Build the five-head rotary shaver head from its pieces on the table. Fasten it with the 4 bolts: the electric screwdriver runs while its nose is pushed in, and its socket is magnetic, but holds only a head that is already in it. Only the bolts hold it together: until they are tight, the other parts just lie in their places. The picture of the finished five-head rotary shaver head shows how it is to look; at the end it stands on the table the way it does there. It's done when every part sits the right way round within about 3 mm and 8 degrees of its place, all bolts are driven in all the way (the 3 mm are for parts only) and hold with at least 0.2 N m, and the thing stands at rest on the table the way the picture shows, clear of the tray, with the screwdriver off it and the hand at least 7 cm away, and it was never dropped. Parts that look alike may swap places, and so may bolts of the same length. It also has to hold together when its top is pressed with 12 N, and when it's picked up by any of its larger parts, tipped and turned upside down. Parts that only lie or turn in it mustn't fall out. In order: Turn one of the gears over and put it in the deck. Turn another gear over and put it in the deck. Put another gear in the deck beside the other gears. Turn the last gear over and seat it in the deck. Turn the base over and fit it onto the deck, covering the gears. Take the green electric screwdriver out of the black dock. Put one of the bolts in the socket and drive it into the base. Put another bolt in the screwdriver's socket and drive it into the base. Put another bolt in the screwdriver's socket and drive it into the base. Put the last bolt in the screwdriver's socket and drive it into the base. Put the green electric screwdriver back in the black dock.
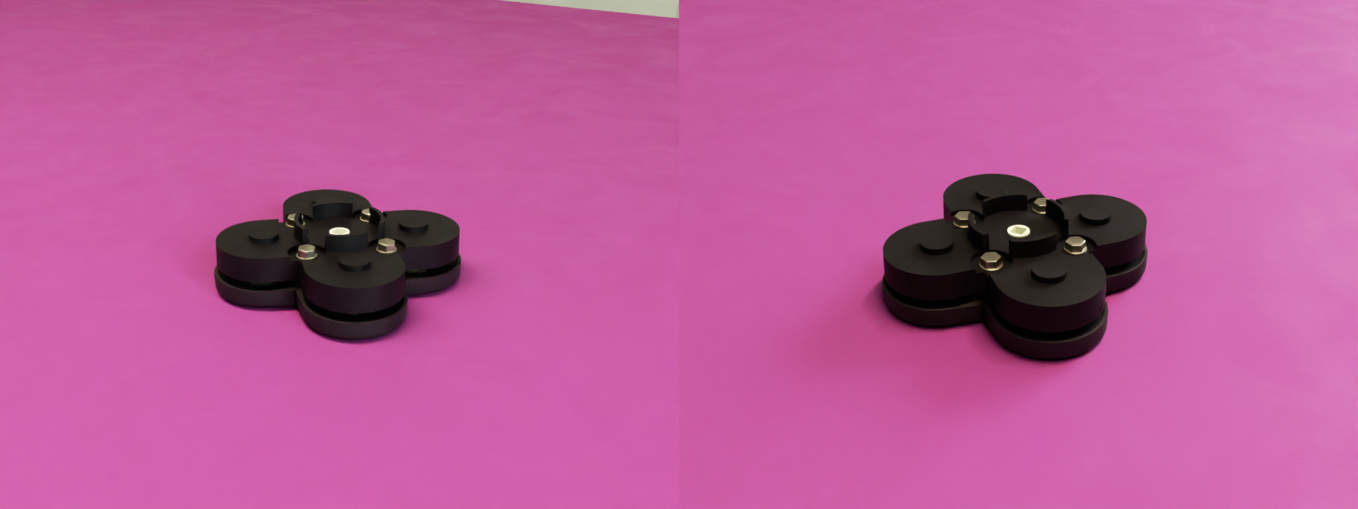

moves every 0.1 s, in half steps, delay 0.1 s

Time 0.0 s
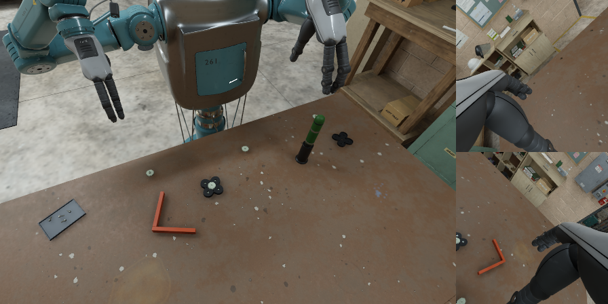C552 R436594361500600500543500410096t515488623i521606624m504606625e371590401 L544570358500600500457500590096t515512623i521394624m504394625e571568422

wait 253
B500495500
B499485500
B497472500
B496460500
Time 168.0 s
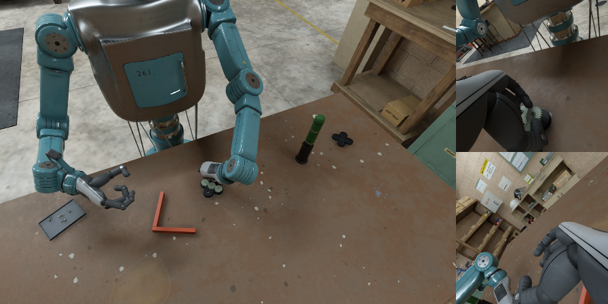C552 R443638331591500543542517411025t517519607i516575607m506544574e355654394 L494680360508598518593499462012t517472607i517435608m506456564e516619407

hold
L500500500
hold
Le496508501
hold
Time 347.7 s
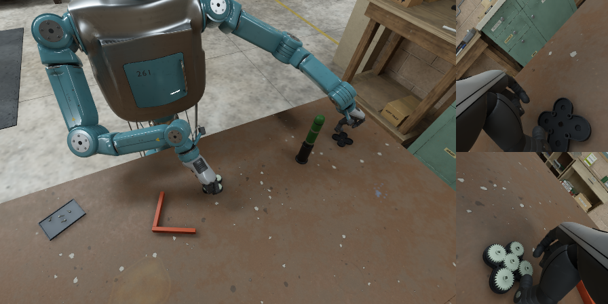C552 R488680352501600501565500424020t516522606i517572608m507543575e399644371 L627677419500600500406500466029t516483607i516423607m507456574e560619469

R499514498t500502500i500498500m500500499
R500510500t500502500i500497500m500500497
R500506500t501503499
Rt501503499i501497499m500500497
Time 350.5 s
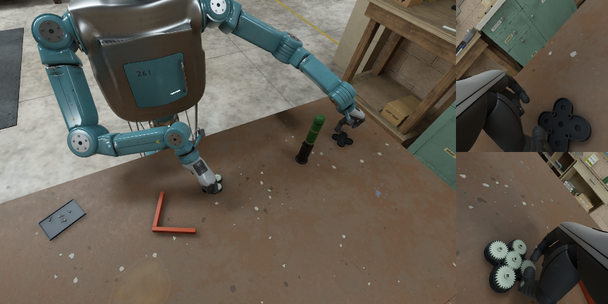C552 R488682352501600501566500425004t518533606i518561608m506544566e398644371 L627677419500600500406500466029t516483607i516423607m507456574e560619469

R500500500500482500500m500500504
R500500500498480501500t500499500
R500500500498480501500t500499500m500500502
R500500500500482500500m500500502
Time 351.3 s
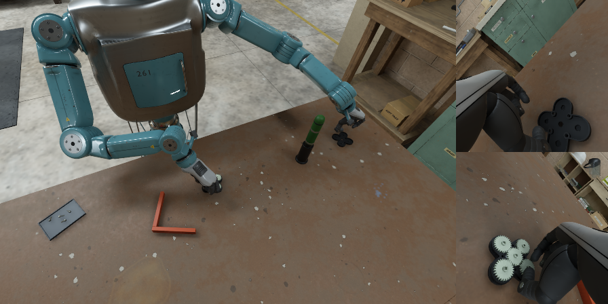C552 R488682352501600501580500440005t518532606i518562607m506543573e395642368 L627677419500600500406500467029t516483607i516423607m507456574e560619469

hold
Re504516519
hold
hold
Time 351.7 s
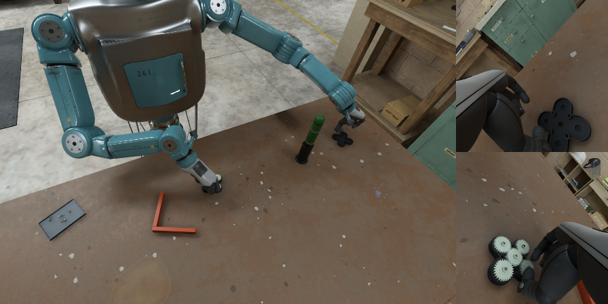C552 R488682352501600501580500440006t518532606i518563608m506544574e395643370 L627677419500600500406500467029t516483607i516423607m507456574e560618469

hold
R500500500
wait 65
Rt500495500i499504500
R500496500t500495501
R500494500500502500500t500496500
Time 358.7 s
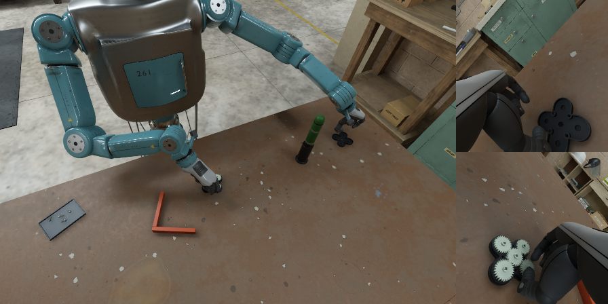C552 R488682352501600501580500440008t518531606i518564608m506544574e395644371 L627677419500600500406500466029t516483607i516423607m507456574e560619469

R498492501500510500500t499496500i499504500
R498494504500518500500
R498494504498522501500t499495500i499505500
R498496504498522501500
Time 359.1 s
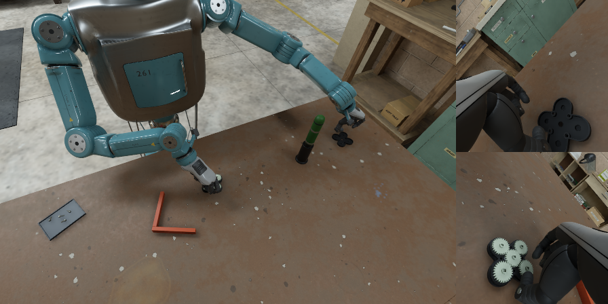C552 R488681353501600501575500434016t517525606i517569608m506544574e396645371 L627677419500600500406500467029t516483607i516423607m507456574e560619469

R498498504500514500500i500502500
hold
R500500500
hold
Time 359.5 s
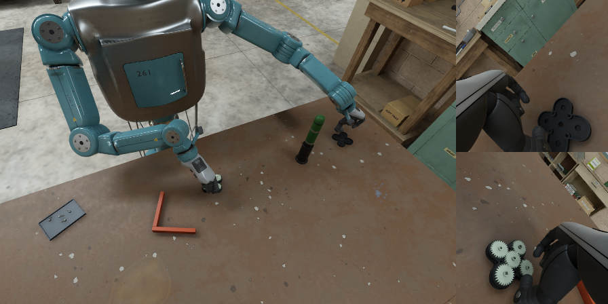C552 R487680353501600500568500427021t516522606i517572608m506544574e398646373 L627677419500600500406500466029t516483607i516423607m507456574e560619469

Re504514519
hold
hold
hold
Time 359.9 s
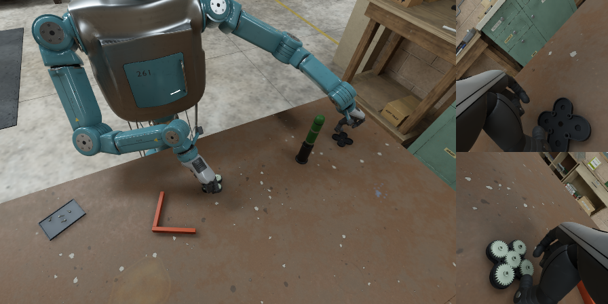C552 R487680353501600501568500427021t516522606i517572608m506544574e398648376 L627677419500600500406500466029t516483607i516423607m507456574e560619469

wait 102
R500502500t500501500i500499500
R502510499
R502516499
R500514500t500503499i500497499m500500498
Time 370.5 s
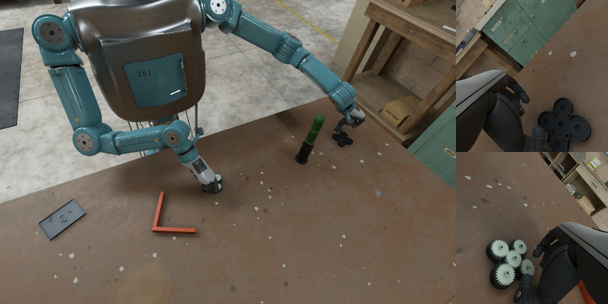C552 R487682353501600500568500427020t516522606i517571608m506544574e398648376 L627677419500600500406500466029t516483607i516423607m507456574e560619469

R500508500m500500497
Rt501503500i501497499m500500497
Rt500503500i500497500m500500497
Rt500502500i500498500m500500497
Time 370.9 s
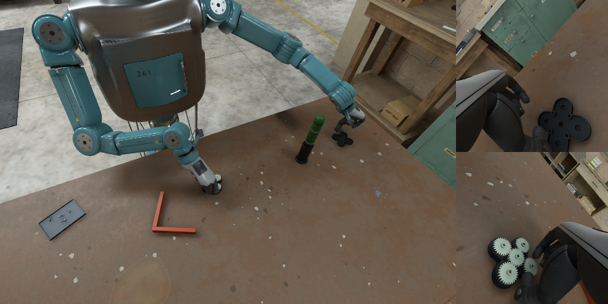C552 R487683353501600500568500427015t517525606i517568607m506544571e398648376 L627677419500600500406500466029t516483607i516423607m507456574e560619469

Rt500502500i500498500m500500497
Rt500502500i500498500m500500497
Rt500503500i500498500m500500497
Rt501503499i501498499m500500497
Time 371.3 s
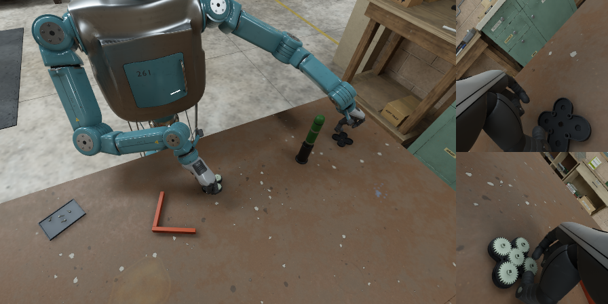C552 R487683353501600500568500427012t517527606i517566607m506544568e398648376 L627677419500600500406500466029t516483607i516423607m507456574e560619469

R500502500500498500500i500497499m500501498
R500500500t501503499m500501498
R500500500500496500500
R500498500500492500500t500503499
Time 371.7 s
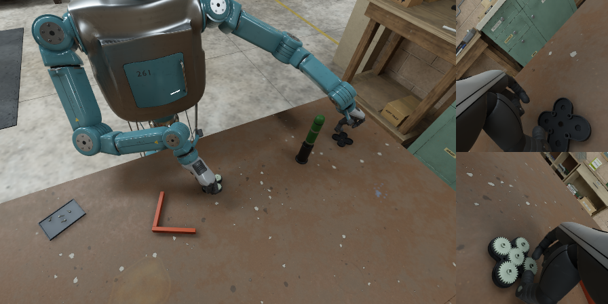C552 R487683353501600500569500428012t517528606i517566607m506545565e398648376 L627677419500600500406500466029t516483607i516423607m507456574e560619469

R500498500500490500500
R502498499500490500500
R500498500500490500500
R500500500500492500500t500503499
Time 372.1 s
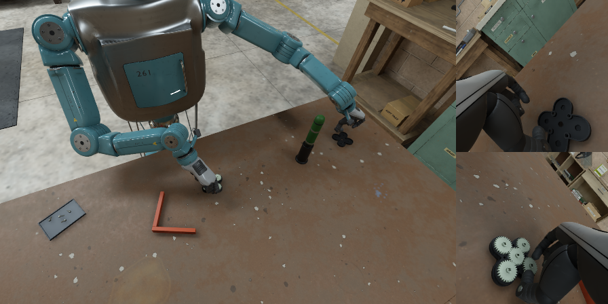C552 R487683353501600500574500433012t517528606i518565607m506545564e397648375 L627677419500600500406500467029t516483607i516423607m507456574e560619469

R500500500500494500500i500497499
R500500500500494500500t500502500i500497500
Rt500502500i500498500
R500500500500500500500
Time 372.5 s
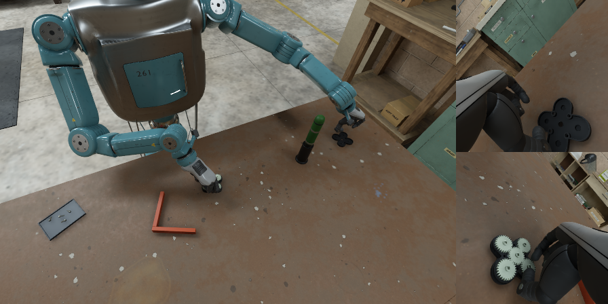C552 R487683353501600500577500437007t517531605i518562607m506545564e396647374 L627677419500600500406500466029t516483607i516423607m507456574e560619469

R500500500500502500500t500502500i500498500
hold
Rt500502500i500498500
Rt501502500
Rt500498501i499503501m500500506
Rt500497501
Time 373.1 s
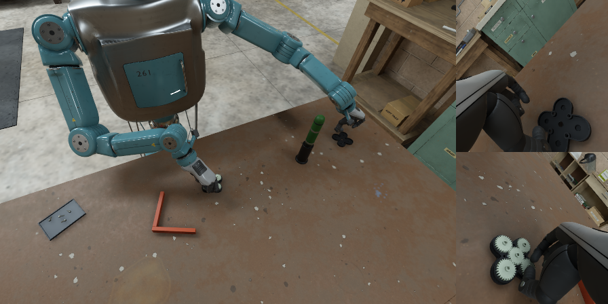C552 R487683353501600500577500436003t517534606i518559606m506545564e396647374 L627677419500600500406500466029t516483607i516423607m507456574e560619469

Rm500500506
hold
Rm500500502
Rm500500502
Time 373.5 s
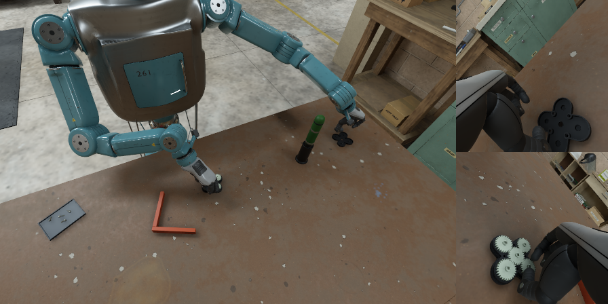C552 R487683353501600500577500436007t517532606i518563608m507544571e396647374 L627677419500600500406500466029t516483607i516423607m507456574e560619469

hold
Rm500500502
hold
Rm500499501
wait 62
Rt500496500i500504500
Rt499492500i499508500
hold
Rt500496500
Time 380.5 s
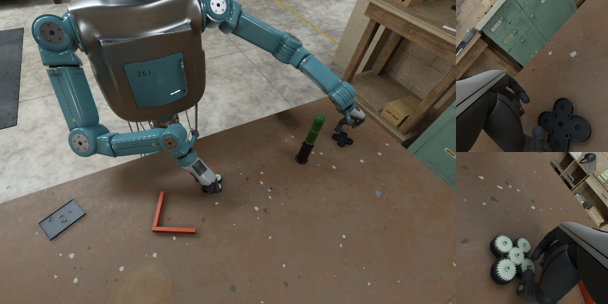C552 R487683353501600500577500436010t517529606i518565608m507543574e396647374 L627677419500600500406500466029t516483607i516423607m507456574e560619469

Ri500501500
hold
R500498500t500499500
R498490501
R498480501t500499500i500501500
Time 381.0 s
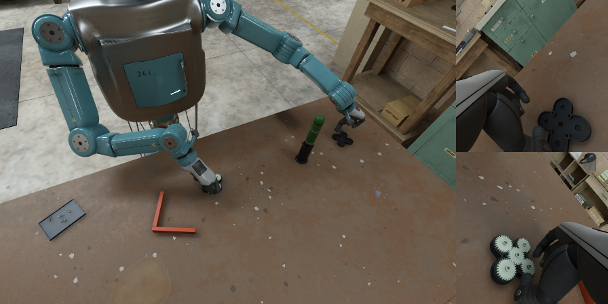C552 R487682353501600500577500436018t517524606i517571608m507543574e396647374 L627677419500600500406500466029t516483607i516423607m507456574e560619469

R500472500
R500466500
R501458502
R500460500
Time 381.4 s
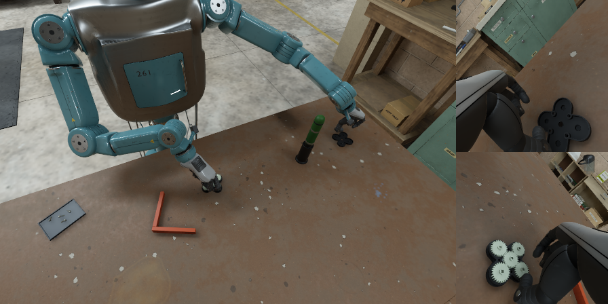C552 R487677353501600500577499436020t517523606i517572608m507543574e397646373 L627677419500600500406500466029t516483607i516423607m507456574e560619469

R500476500
hold
hold
hold
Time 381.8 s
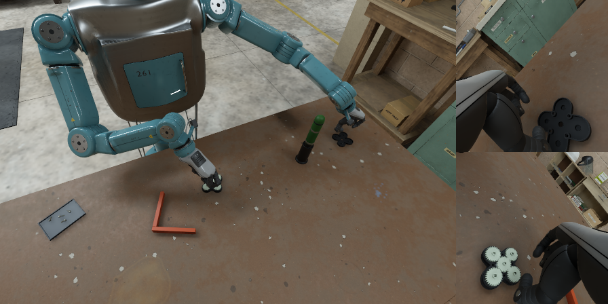C552 R487671353501600500577500436020t517523606i517572608m507543574e398645372 L627677419500600500406500467029t516483607i516423607m507456574e560619469

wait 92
Rt500499502i499502503
Rt501492510i498510512
Rt502480517i498523517
Rt499471514i499528511
Rt498475506i501518503
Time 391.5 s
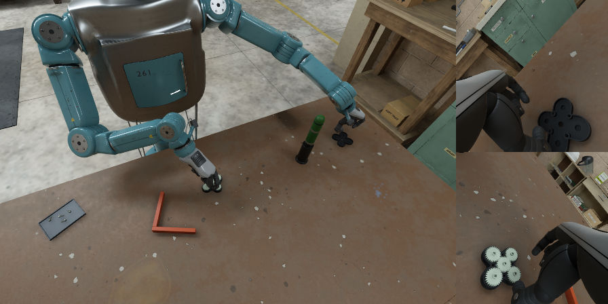C552 R487671353501600500577500436043t519509621i514591624m507543574e398645372 L627677419500600500406500466029t516483607i516423607m507456574e560619469

Rt497485500i501510499
hold
Rt499498499
hold
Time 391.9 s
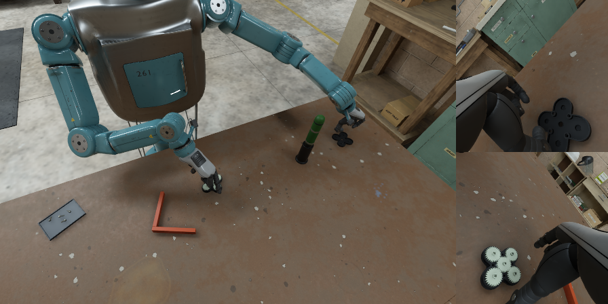C552 R487671353501600500577500436072t515488623i515606624m507543574e398645372 L627677419500600500406500466029t516483607i516423607m507456574e560619469

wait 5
L498502497t499503503i499497503
L493510483
L488518472t500503502
L485520469t500503503i500497503
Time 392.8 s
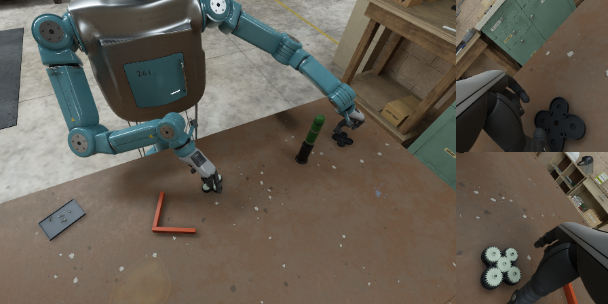C552 R487671353501600500577500436072t515488623i515606624m507543574e398645372 L626678416500600500406500466033t515486609i515420610m507456574e559619468

L487518475i500498503
L492518486498500501500
L498520494
L500518500
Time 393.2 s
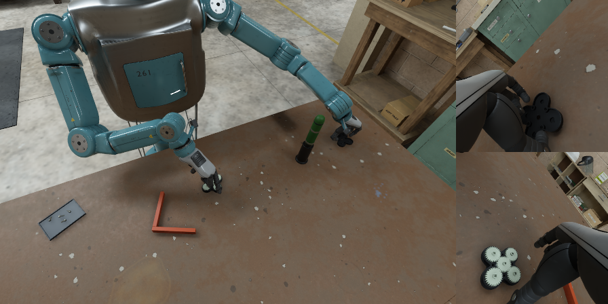C552 R487671353501600500577500436072t515488623i515606624m507543574e398645372 L624682412500600500406500466036t515488612i515418613m507456574e558622463

L500516500t500499499i500501500
L500512500t500496499i500504500m500500499
L500506500t500496499m500500497
L500504500t500496499i500504499
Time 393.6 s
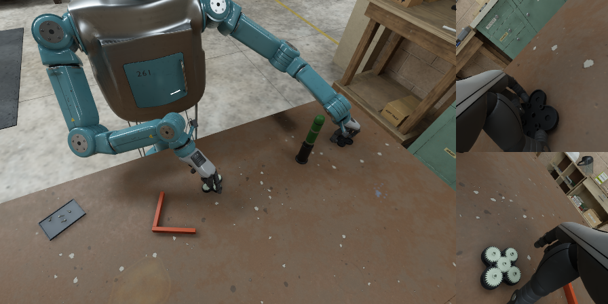C552 R487671353501600500577500436072t515488623i515606624m507543574e398645372 L624685412500600500406500466033t515486611i515420613m507456573e557623462

Lm500500497
L497504500m500500497
L497504500i501503500m500500497
Lt501498500m500500497
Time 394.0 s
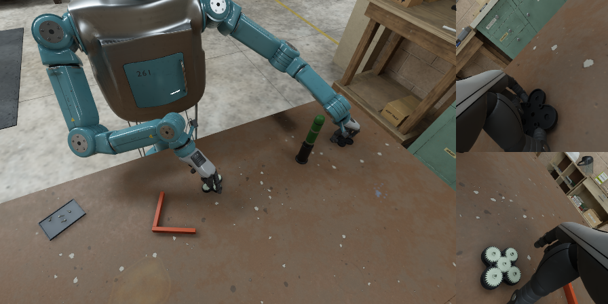C552 R487671353501600500577500436072t515488623i515606624m507543574e398645372 L624685412500600500406500466031t515485610i515420612m507456569e557623462

Lm500500497
Li500503499m500500497
Lm500500497
Lt500498499m500499498e480532489
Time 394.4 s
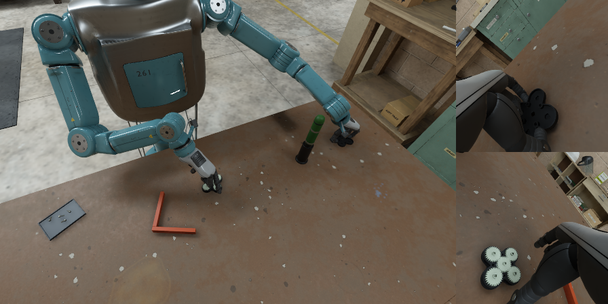C552 R487671353501600500577500436072t515488623i515606624m507543574e398645372 L624685412500600500406500466031t516484610i515421612m507456566e557623462

hold
hold
hold
L501502502
Lt500497499
